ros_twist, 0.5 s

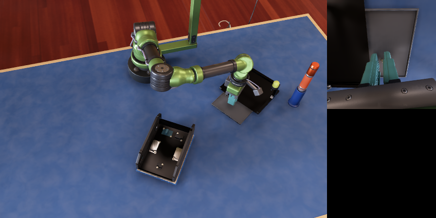R 280 297 30, 0 0 -100, 67 -74 0, 13. Camera 962 -178 1086, -55 15 -82, 26 97 0

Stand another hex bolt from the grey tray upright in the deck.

twist: {linear: {x: 0.003, y: 0.004, z: -0.019}, angular: {x: 0.00, y: 0.00, z: -0.02}}
gripper: {position: 0.013}
